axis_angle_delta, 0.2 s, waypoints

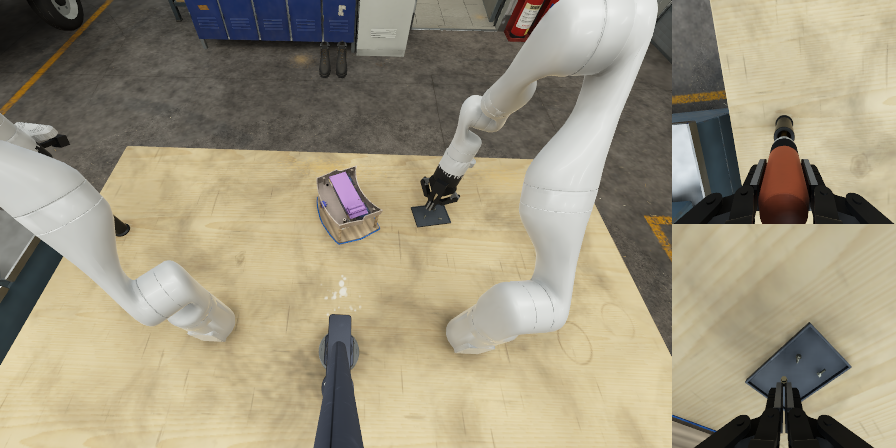R 447 -279 55, -16 14 -98, -57 -82 -2, 2. L 332 715 210, 0 0 -100, -10 -99 0, 36. Camera -93 3 810, 51 2 -86, 5 -100 0

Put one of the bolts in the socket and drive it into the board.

right position: -0.2 -0.2 4.7; rotation: 0.35 -0.24 0.90 16.2; gripper: 0.0
left position: 0.7 -0.3 9.1; rotation: 0.87 -0.41 -0.26 0.1; gripper: 2.0
